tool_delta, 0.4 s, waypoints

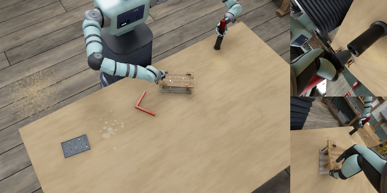R 88 1379 945, 0 100 -1, 71 0 71, 15, tips 12 20 105, 13 59 105, 5 36 62. L 501 1344 1276, 4 34 -94, 99 -17 -2, 0, tips 13 -34 101, 17 -42 103, 4 -37 101. Base. Camera 1492, 0 86 52, 100 0 0

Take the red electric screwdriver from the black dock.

R500500500500500500499t500500500i500501501m500500499 L444510480500500500500t502480491i500516492m500502499 B500500500
